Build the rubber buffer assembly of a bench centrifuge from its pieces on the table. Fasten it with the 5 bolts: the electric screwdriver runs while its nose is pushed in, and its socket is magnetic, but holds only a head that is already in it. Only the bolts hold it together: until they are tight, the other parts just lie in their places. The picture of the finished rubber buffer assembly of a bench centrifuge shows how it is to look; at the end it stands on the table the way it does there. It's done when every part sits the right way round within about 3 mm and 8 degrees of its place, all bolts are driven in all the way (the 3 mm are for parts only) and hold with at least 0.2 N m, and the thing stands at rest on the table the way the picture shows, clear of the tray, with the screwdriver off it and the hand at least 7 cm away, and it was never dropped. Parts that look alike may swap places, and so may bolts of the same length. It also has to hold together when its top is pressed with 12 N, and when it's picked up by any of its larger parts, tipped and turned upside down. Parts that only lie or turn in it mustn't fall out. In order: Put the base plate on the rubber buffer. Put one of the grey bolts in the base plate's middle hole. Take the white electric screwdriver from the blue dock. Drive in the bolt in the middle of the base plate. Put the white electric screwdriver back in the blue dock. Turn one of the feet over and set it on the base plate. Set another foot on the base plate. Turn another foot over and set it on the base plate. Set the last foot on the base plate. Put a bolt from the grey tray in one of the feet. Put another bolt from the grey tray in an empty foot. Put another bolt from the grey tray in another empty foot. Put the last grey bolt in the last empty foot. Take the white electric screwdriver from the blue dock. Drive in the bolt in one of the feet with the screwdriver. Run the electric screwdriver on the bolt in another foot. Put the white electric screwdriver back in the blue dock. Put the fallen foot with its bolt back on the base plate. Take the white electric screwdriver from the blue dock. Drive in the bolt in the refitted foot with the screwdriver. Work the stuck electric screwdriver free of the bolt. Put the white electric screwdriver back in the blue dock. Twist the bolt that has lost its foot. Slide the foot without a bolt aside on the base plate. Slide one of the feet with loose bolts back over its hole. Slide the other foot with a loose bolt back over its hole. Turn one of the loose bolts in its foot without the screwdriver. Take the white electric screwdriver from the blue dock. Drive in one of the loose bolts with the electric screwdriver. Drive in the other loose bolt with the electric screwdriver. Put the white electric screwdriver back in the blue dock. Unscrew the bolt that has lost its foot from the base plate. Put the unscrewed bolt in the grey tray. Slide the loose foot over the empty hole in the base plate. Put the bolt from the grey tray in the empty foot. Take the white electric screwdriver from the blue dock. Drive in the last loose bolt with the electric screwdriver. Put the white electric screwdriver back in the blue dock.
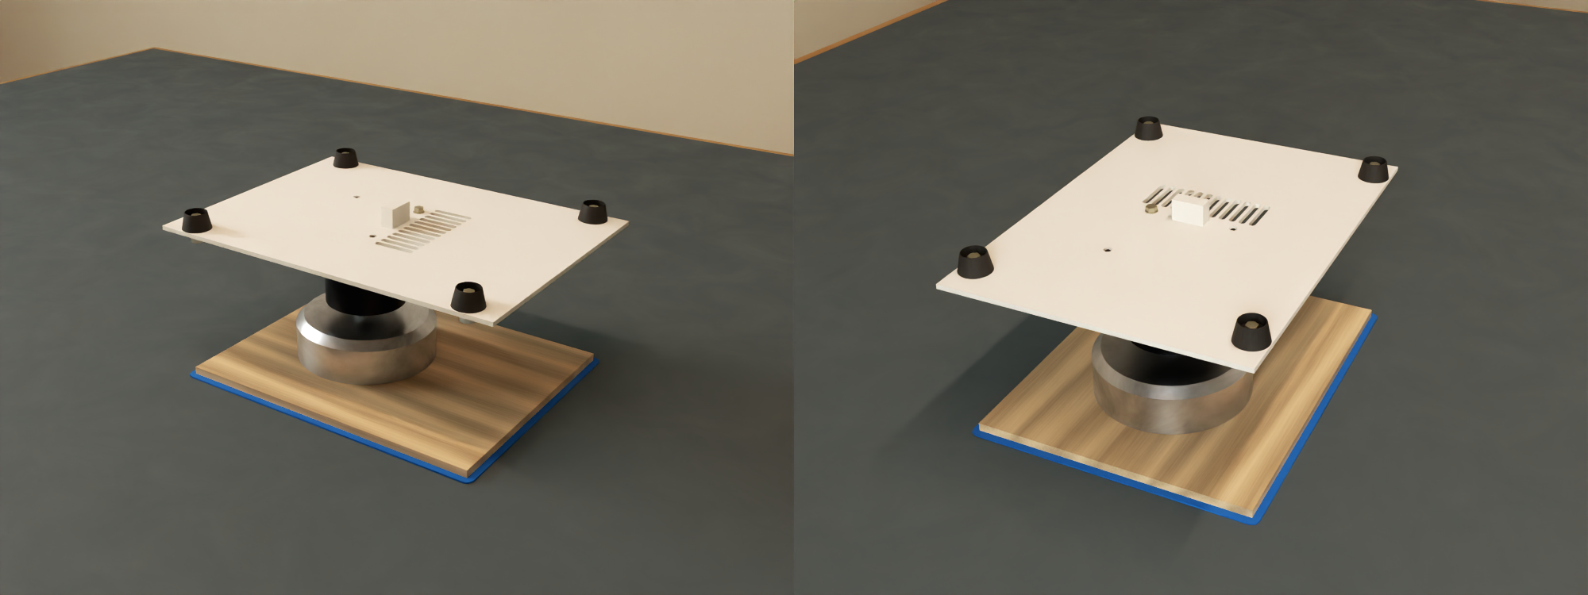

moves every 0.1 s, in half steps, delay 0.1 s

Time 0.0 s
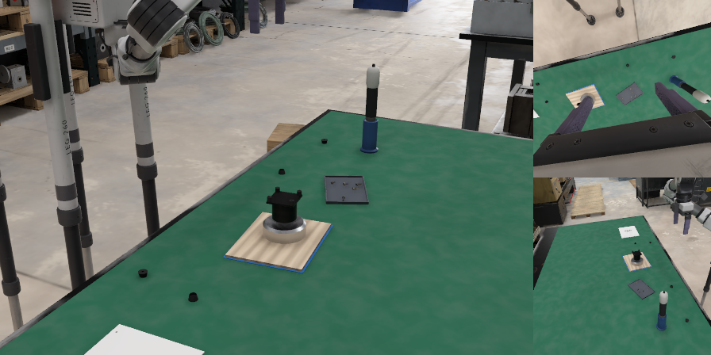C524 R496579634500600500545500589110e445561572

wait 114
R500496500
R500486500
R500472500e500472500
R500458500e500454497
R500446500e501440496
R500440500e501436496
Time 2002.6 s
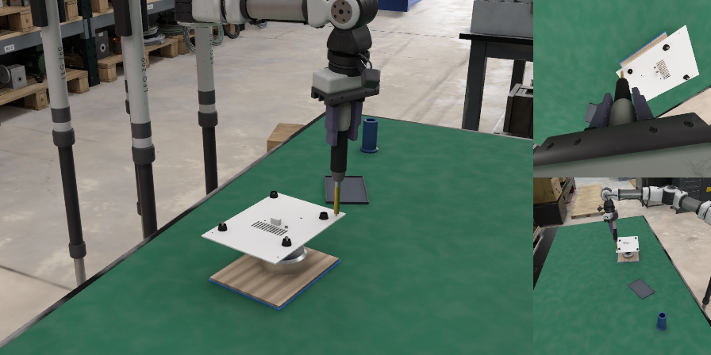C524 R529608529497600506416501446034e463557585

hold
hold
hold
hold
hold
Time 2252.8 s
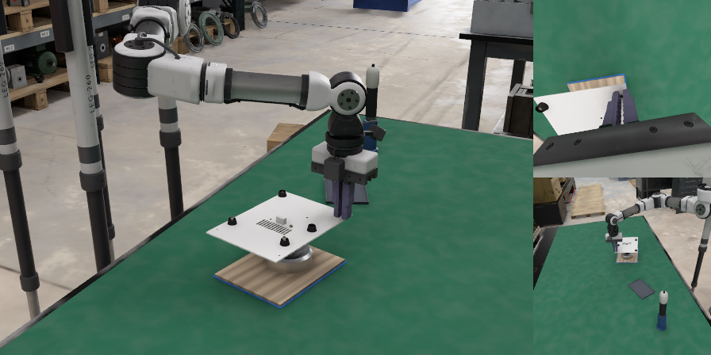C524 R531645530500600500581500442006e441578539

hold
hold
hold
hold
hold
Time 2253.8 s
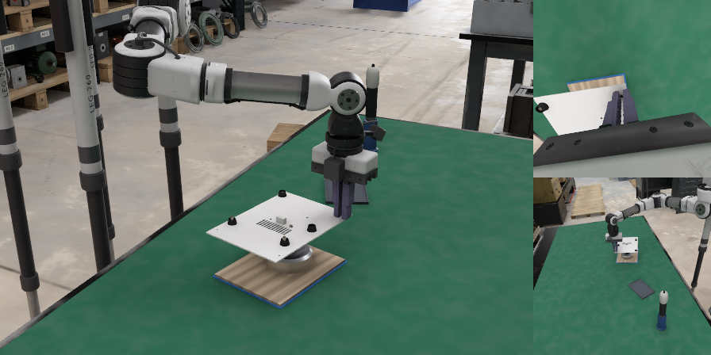C524 R531645530500600500581500442006e441577539

hold
hold
hold
hold
hold
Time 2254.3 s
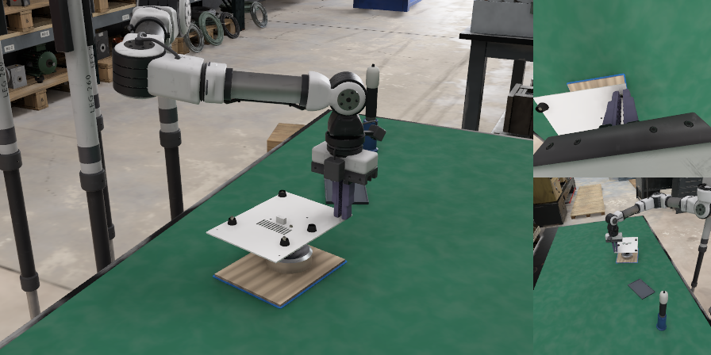C524 R531645530500600500581499442006e441577539

hold
hold
hold
hold
hold
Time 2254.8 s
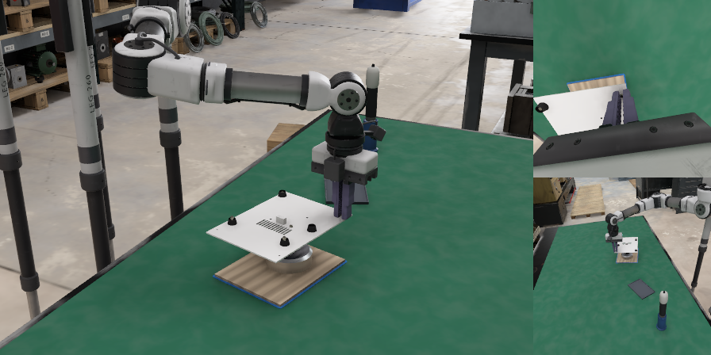C524 R531645530500600500581499442006e441578539

hold
hold
hold
hold
R500500500500492503500
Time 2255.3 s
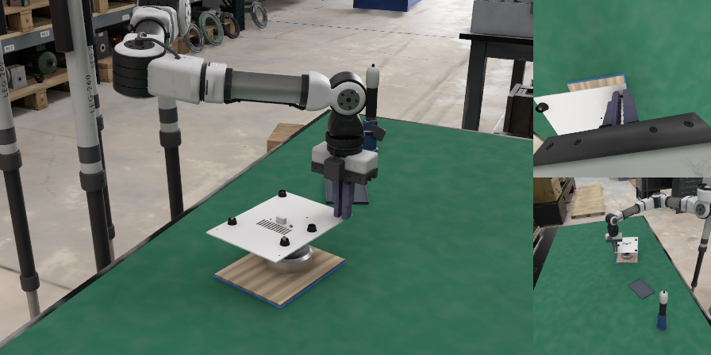C524 R531645530500600500581500442006e441577539

R498500499500476503500
R498500499500464500500
R498500499500460500500
R500500500500460500500
R499500502500460500500
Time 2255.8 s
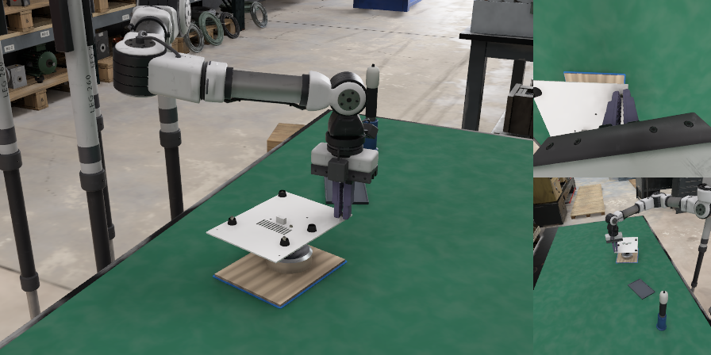C524 R531645530500600500594500466006e442577539

R499500502500460500500
R499500502500460500500
R499500502500468503500
hold
R499500502500496500500
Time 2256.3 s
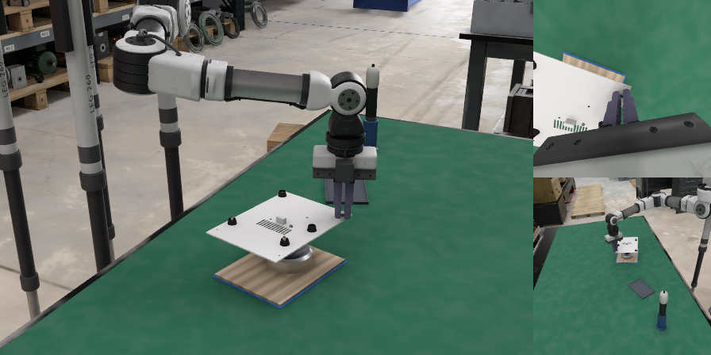C524 R531645530499600500600501493006e442576539

hold
hold
hold
hold
hold
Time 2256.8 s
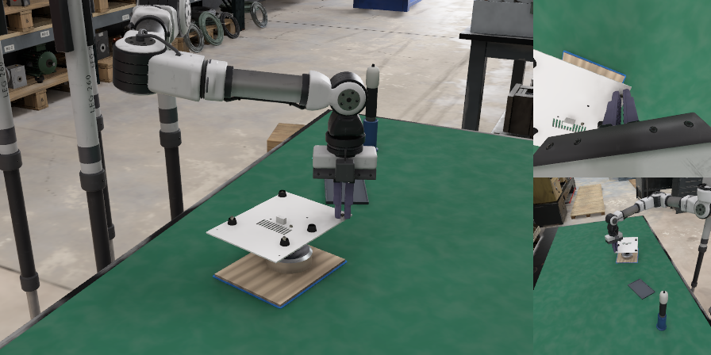C524 R531645530500600500600500493006e442576539

hold
hold
hold
hold
hold
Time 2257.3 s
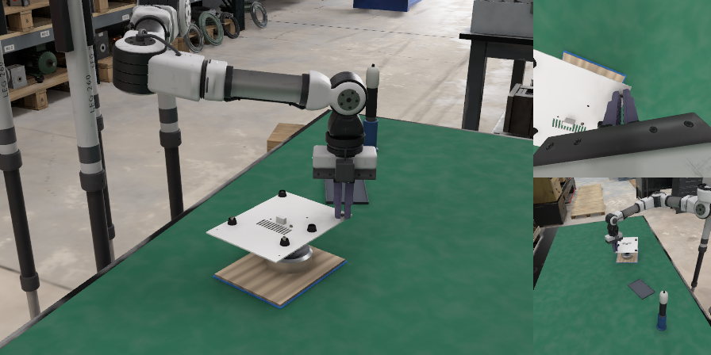C524 R531645530500600500600500493006e442576539

hold
hold
hold
hold
hold
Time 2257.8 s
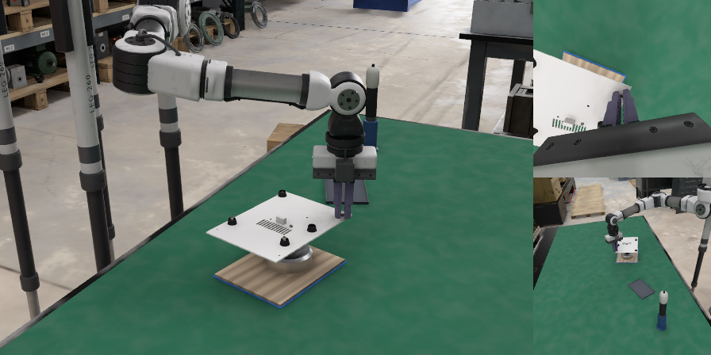C524 R531645530500600500600500493006e441576539

hold
hold
hold
hold
hold
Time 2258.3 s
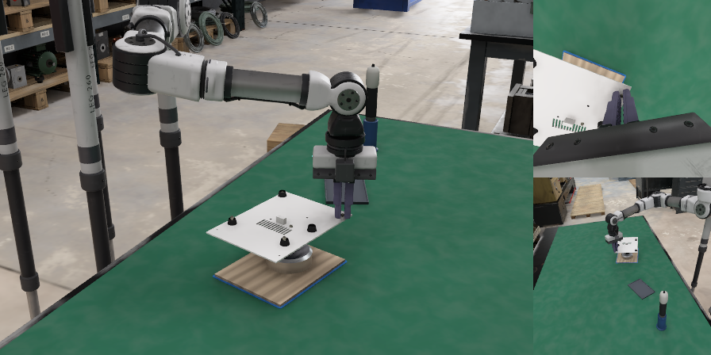C524 R531645530500600500600500493006e441576539

hold
hold
hold
hold
hold
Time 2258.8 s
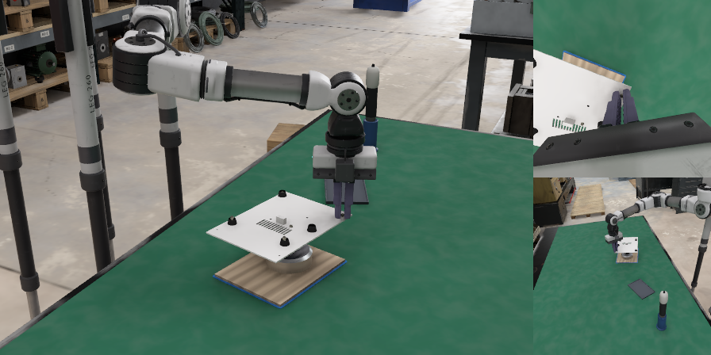C524 R531645530500600500600500493006e441576539

hold
hold
hold
hold
hold
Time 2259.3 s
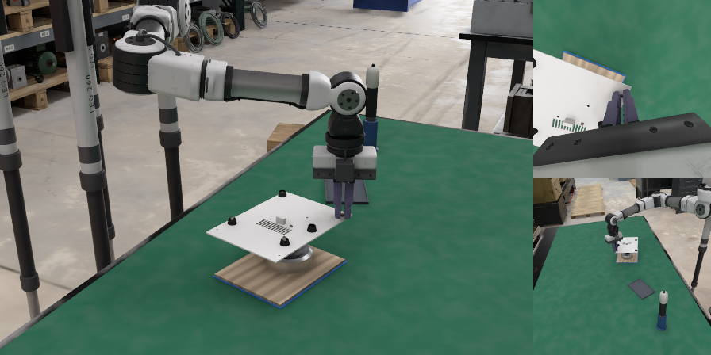C524 R531645530500600500600500493006e441576539

hold
hold
hold
hold
hold
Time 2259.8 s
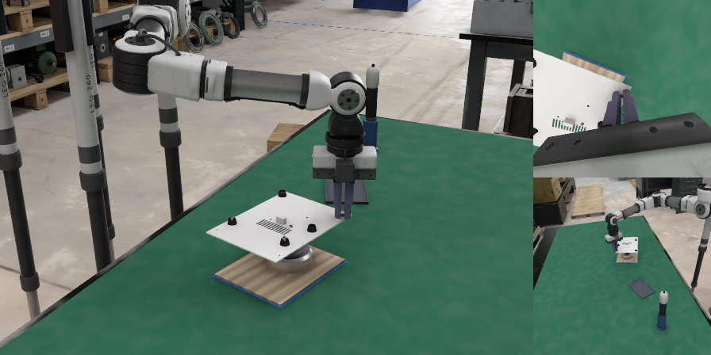C524 R531645530500600500600500493006e441576539

hold
hold
hold
hold
hold
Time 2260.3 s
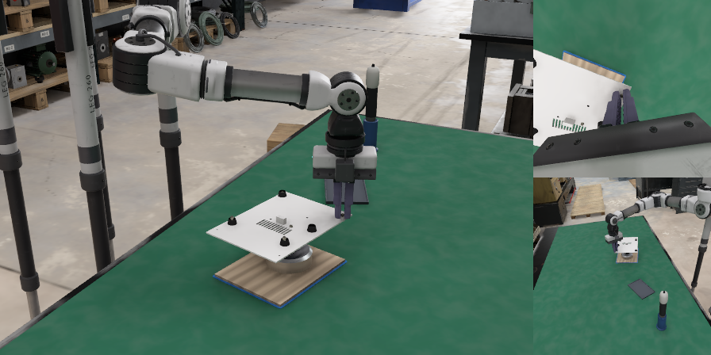C524 R531645530500600500600500493006e441576539

hold
hold
hold
hold
R499500502502500501514
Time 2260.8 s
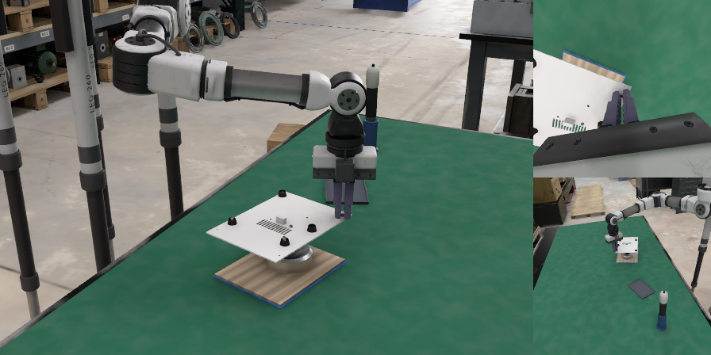C524 R531645530500600500600500493006e441576539

R499500502502500501510
hold
R499500502500502500500
hold
hold
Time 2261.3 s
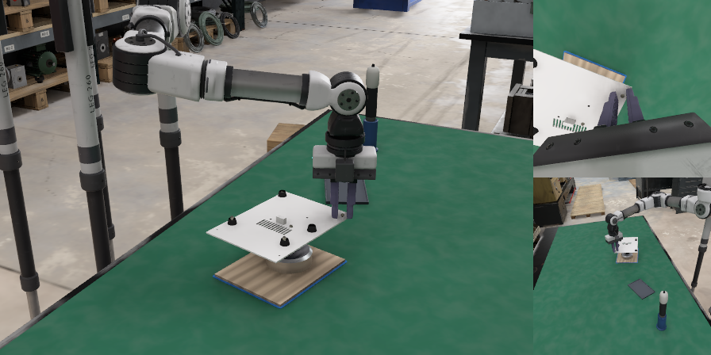C524 R531645530500600500600500493016e441576539

hold
hold
hold
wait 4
R500500500500514500500
R500498500500550500500e500510500
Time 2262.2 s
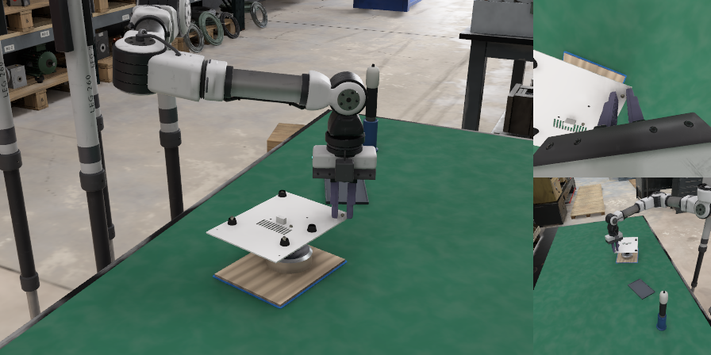C524 R531645530500600500600500492016e441576539

R500498500500582500500
R500498500500598500500
R500498500500602500500
R500498500501602498500
R500498500501600498500
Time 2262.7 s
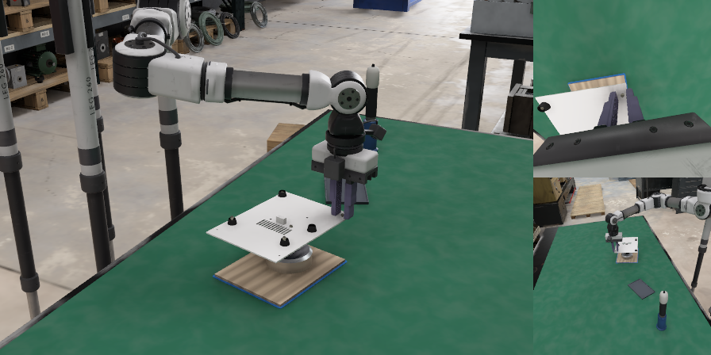C524 R531645530500600500569500428016e441578539

R498496499501600498500e499510502
R500496500502600501500
R500498500500596500500
R500504500500580500500
R498502499500546500500
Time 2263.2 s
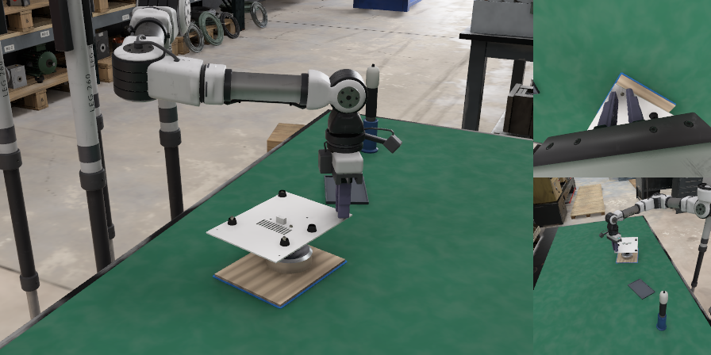C524 R531644530501600500492501400016e441579539

hold
R500498500500502500500
hold
hold
hold
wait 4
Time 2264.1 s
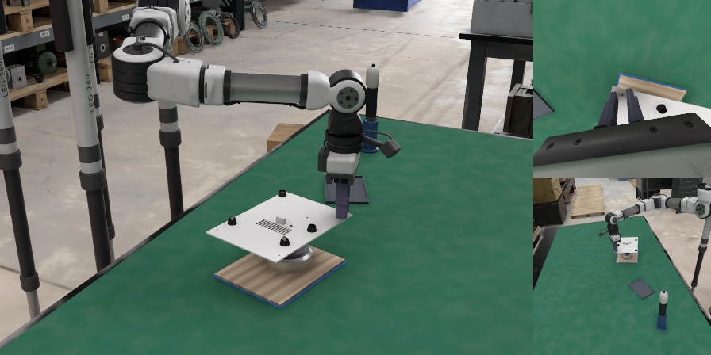C524 R531644530501600501479501402016e441580539

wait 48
R500500500500500500484
hold
hold
hold
hold
hold
hold
hold
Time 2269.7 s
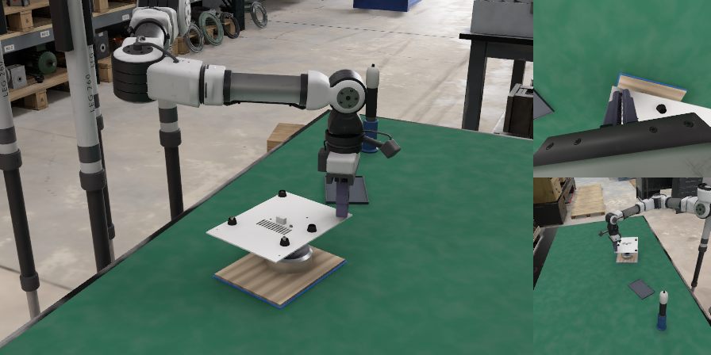C524 R531644530501600501479501402004e441580539

hold
hold
hold
hold
hold
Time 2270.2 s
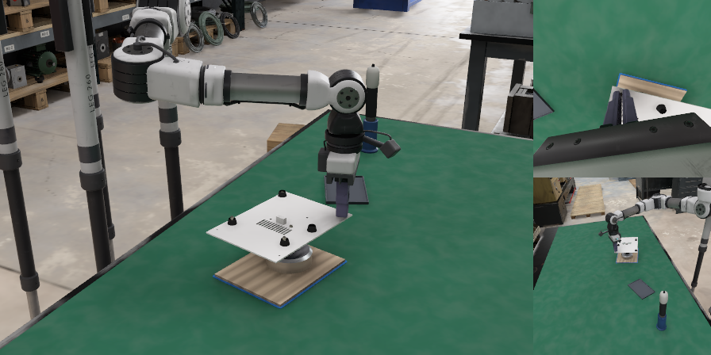C524 R531644530501600501479501402004e441580539

hold
hold
hold
hold
hold
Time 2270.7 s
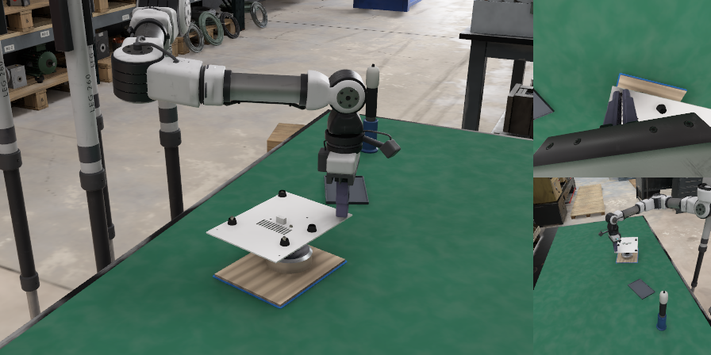C524 R531644530501600501479501402004e441580539

hold
hold
hold
hold
hold
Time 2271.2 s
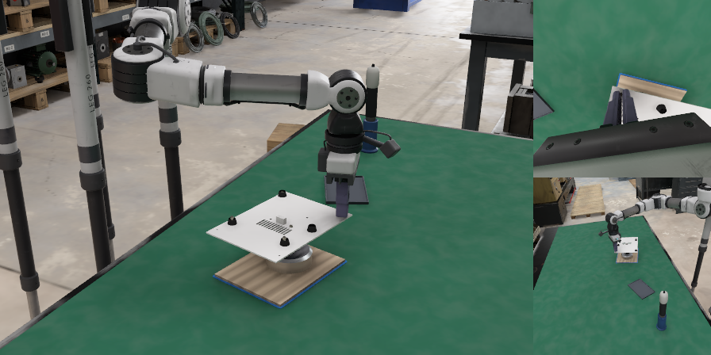C524 R531644530501600501479501402004e441580539

hold
hold
hold
hold
hold
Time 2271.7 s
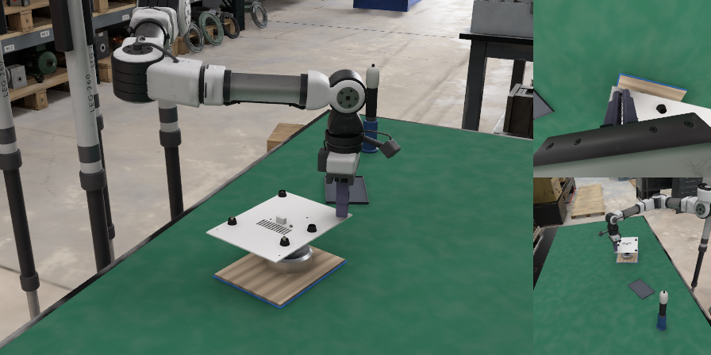C524 R531644530501600501479501402004e441580539

hold
hold
hold
hold
hold
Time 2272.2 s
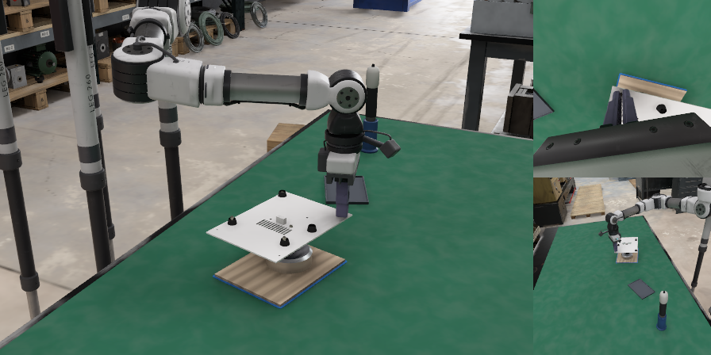C524 R531644530501600501479501402004e441580539

hold
hold
hold
hold
hold
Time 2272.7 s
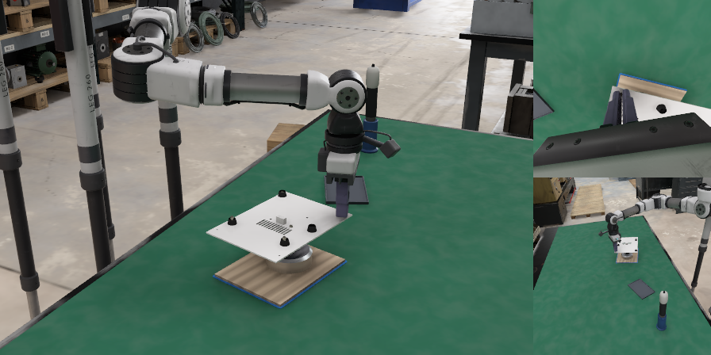C524 R531644530501600501479501402004e441580539

hold
hold
hold
hold
hold
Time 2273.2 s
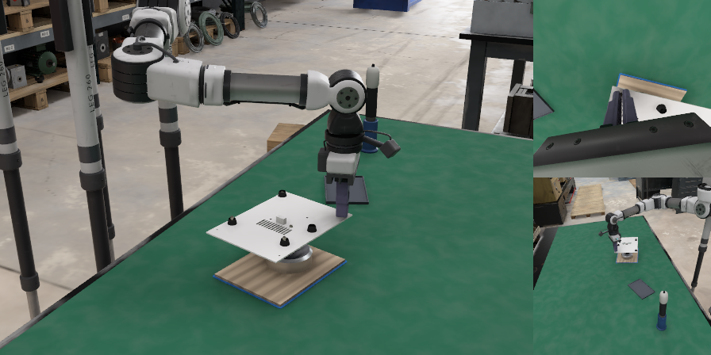C524 R531644530501600501479501402004e441580539

hold
hold
hold
hold
hold
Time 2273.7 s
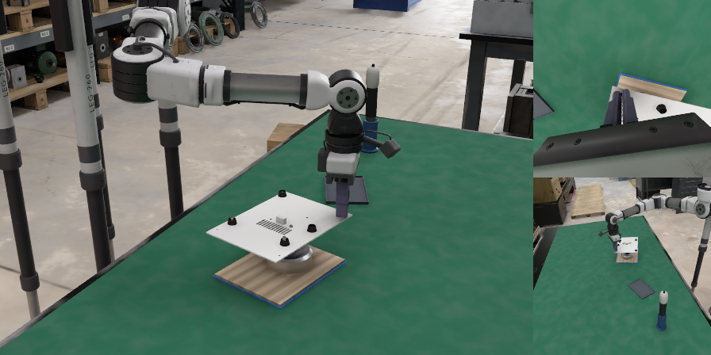C524 R531644530501600501479501402004e441580539

hold
hold
hold
hold
hold
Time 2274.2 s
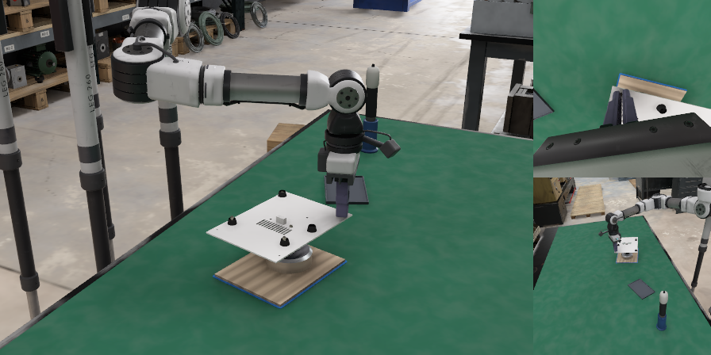C524 R531644530501600501479501402004e441580539

hold
hold
hold
R500502500500496500500
R500502500500490500500
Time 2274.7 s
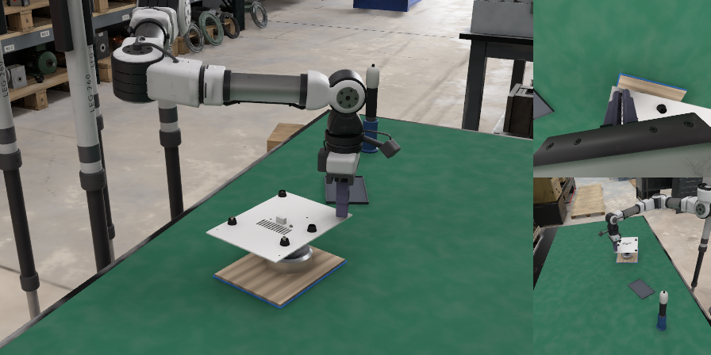C524 R531644530501600501479501402004e441580539

R500502500500486500500
R500502500500486500500
R500502500500488500500
hold
hold
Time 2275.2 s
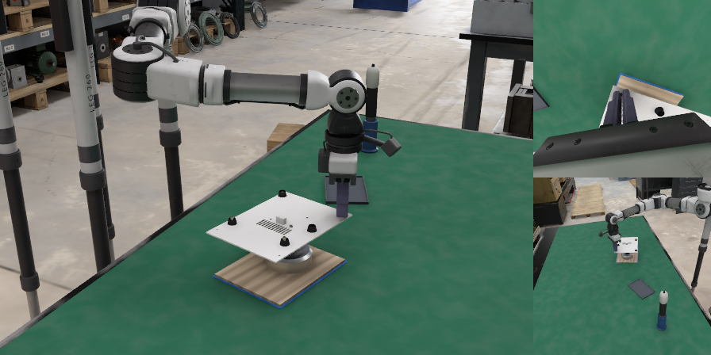C524 R531644530501600501489501401004e441579539

hold
hold
hold
R500502500500498500500
R500502500500492500500
R500502500500486500500
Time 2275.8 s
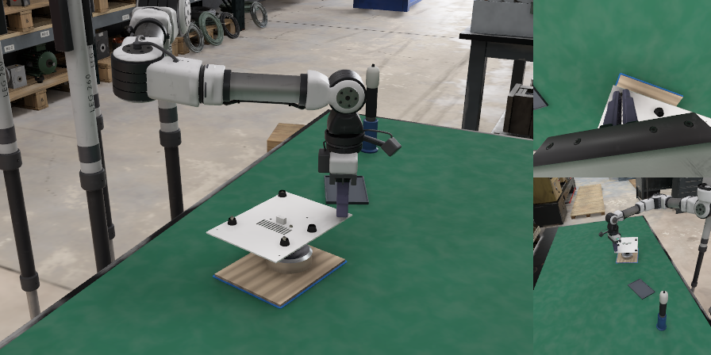C524 R531644530501600501490501400004e441579539

R500502500500484500500
R500502500500486500500
hold
hold
hold
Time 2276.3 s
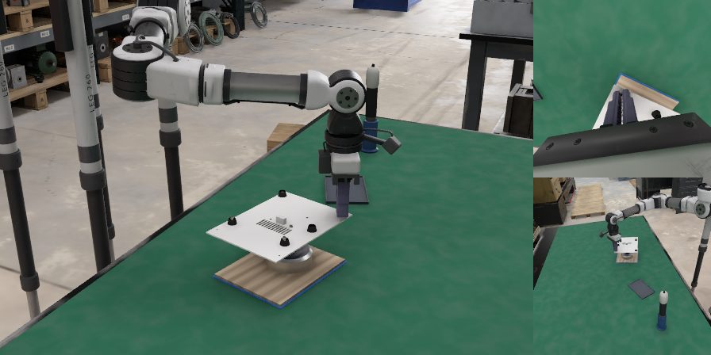C524 R531644530501600500500500400004e441579539

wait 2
R500502500500496500500
R501502498500488500500
R501502498500482500500
R500502500500480500500
R500502500500484500500
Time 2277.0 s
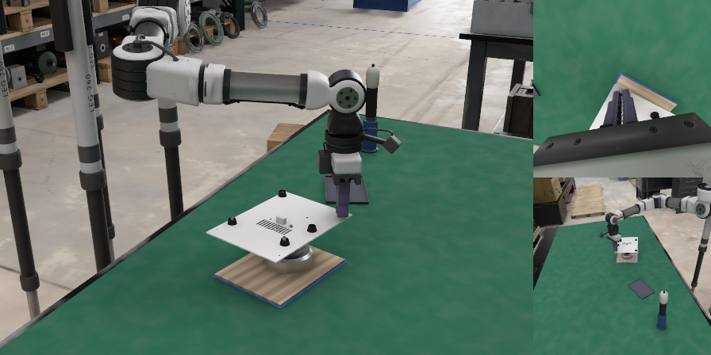C524 R531644530501600501508501400004e441579539

R500502500500490500500
hold
hold
hold
hold
R500502500502496501500
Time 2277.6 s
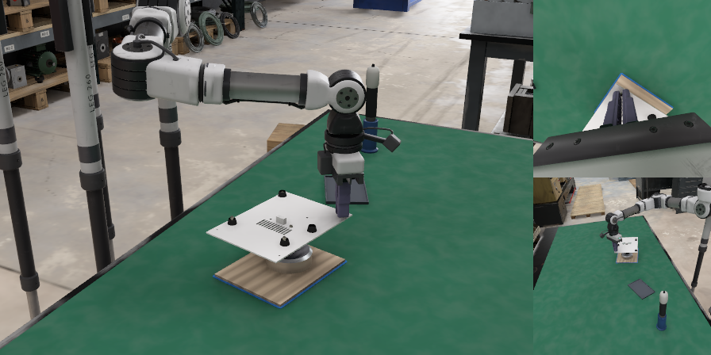C524 R531644530501600501514500401004e441579539

R500502500502486501500
R501502498499478502500
R501502498499474502500
R501502498500478500500
R501502498500488500500
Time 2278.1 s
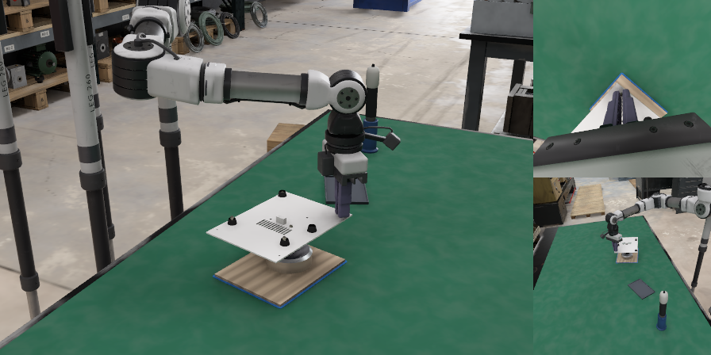C524 R531644530500600501529501404004e441578539

hold
hold
hold
hold
hold
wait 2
